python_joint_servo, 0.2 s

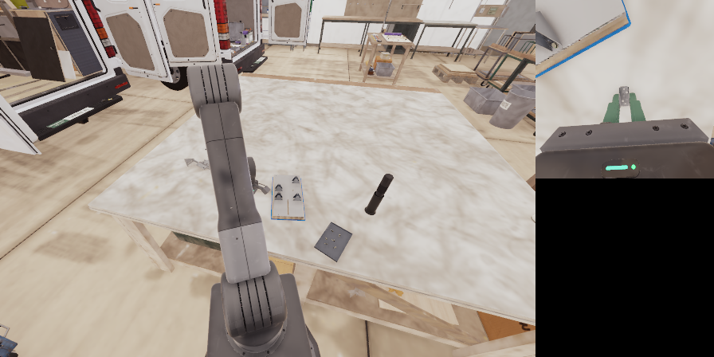R joints -7 51 99 0 31 -52, 508 -7 19, 0 0 -100, -86 50 0, 17. Torso joints 449. Base. Camera -86 -11 736, 73 -10 -68, -13 -99 0
arm.servo_j([-0.129, 0.887, 1.721, 0.004, 0.534, -0.914])
arm.gripper.move(0.017)
torso.move(0.449)
base.move(0.000, 0.000, 0.000)

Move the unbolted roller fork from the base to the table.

arm.servo_j([-0.130, 0.888, 1.721, 0.004, 0.534, -0.913])
arm.gripper.move(0.029)
